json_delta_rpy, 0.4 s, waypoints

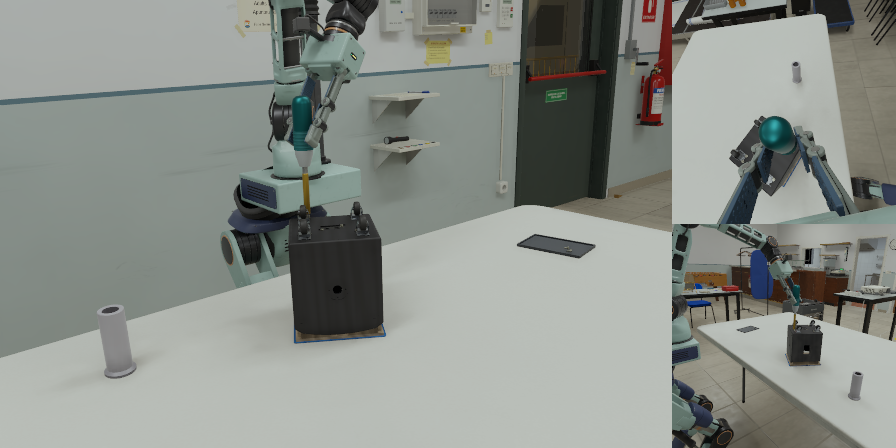R 498 -268 1088, 15 -56 -82, -97 -26 0, 35. Base. Camera 1351 -810 1216, -79 55 -28, 59 81 -5

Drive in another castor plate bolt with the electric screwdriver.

{"arm": {"position": {"x": 0.3, "y": -0.9, "z": -3.1}, "grip": 0.18}, "base": {"forward": 0.0, "left": 0.1, "turn_left": 0.0}}
